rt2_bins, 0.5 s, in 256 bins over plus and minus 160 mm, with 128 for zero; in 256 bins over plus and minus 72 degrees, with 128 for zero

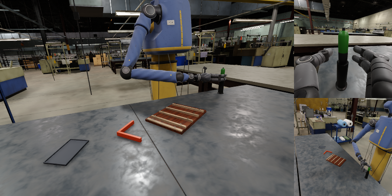R 495 234 147, 25 97 -2, 97 -25 -1, 60, tips 0 -42 177, 15 40 178, -15 40 178. Base. Camera 1408 -690 374, -91 27 -31, 30 95 -6

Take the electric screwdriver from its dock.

0 128 128 130 121 130 133 152 128 128 128 128 128 128 128 129 128 128 128 128
